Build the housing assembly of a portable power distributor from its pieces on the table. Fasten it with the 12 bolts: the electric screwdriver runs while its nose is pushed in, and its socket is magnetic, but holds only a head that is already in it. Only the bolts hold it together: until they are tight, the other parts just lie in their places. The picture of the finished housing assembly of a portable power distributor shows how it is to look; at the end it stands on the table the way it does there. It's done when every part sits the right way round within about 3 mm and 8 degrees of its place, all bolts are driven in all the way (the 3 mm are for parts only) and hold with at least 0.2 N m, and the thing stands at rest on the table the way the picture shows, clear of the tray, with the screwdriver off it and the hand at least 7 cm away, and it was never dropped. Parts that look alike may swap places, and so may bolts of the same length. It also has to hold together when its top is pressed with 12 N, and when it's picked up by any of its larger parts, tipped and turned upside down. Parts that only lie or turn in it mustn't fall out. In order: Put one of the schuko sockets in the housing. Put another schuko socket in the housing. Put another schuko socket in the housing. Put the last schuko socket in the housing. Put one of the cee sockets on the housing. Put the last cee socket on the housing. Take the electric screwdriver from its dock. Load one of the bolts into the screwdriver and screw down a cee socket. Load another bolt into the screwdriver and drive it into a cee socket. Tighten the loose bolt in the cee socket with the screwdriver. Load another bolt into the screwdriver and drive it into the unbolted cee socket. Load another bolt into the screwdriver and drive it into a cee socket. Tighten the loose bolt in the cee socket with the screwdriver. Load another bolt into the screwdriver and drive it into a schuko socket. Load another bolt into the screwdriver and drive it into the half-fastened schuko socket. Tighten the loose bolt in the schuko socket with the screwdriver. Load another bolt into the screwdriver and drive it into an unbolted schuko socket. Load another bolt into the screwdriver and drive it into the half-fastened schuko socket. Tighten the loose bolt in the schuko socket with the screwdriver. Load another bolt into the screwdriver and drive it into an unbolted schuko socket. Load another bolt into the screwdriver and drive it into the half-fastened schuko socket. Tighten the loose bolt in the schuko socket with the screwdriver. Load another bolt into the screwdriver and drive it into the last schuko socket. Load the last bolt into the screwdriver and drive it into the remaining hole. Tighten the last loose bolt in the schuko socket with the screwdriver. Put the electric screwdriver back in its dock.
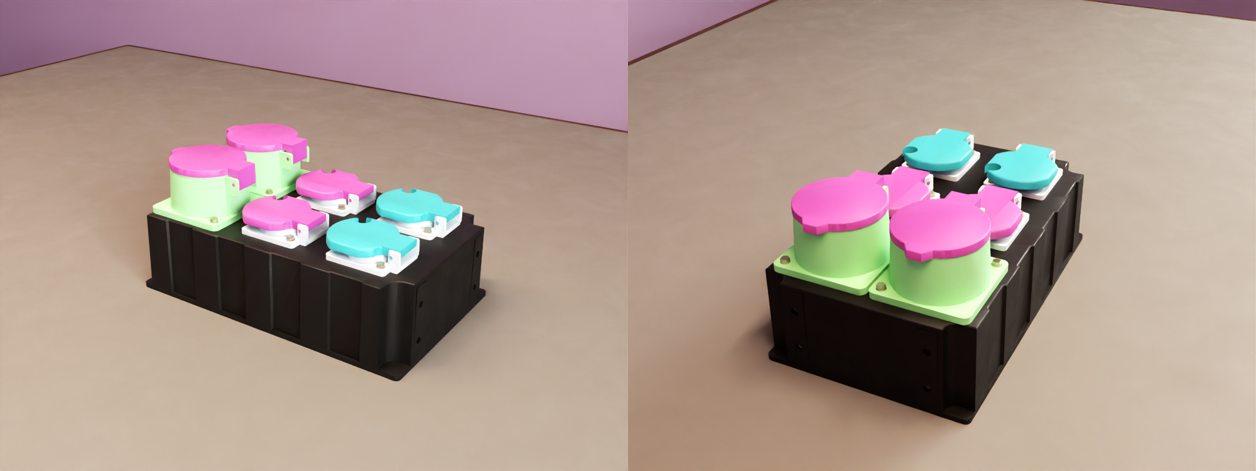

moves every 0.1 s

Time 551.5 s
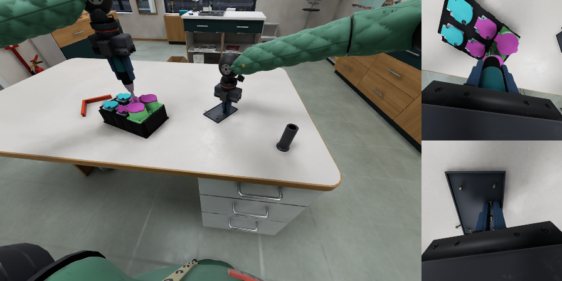C545 R514612402500600500586500448009e615513339 L421561382500600501599500490036e323532308

hold
L500501499
hold
L500501498
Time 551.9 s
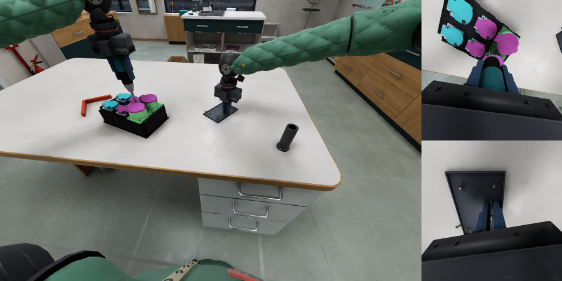C545 R514612402500600500586500448009e615512339 L421561383501600500599499490036e322532308

L501500498
L501498498
hold
hold
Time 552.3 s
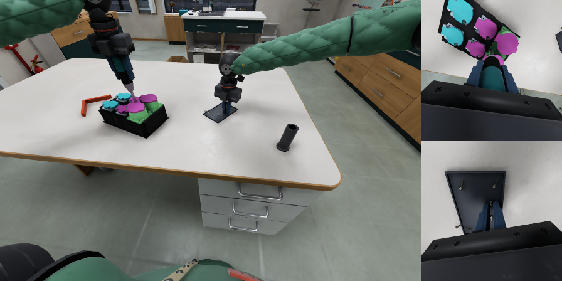C545 R514612402500600500586500448009e615512339 L421561382501600501599500490036e322532308

L501500499
hold
hold
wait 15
L501501499
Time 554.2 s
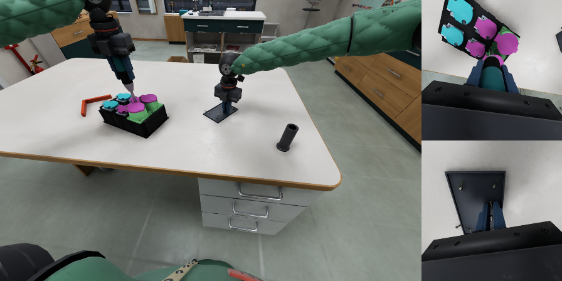C545 R514612402500600500586500448009e615512339 L421561382500600501599500490036e323532308

L501502499
L501502498
L501502498
L501502499
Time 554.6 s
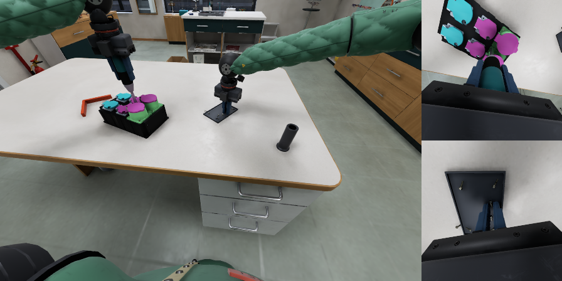C545 R514612402500600500586500448009e615512339 L421562382500600501599500490036e322532308

L501502499
L501502499
L501503499
hold
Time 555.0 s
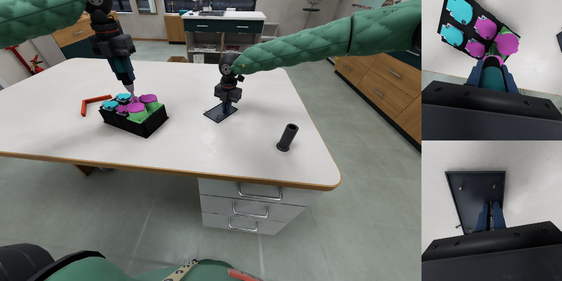C545 R514612402500600500586500448009e615512339 L421562382500600501599500490036e322532308

hold
hold
L501503498
hold
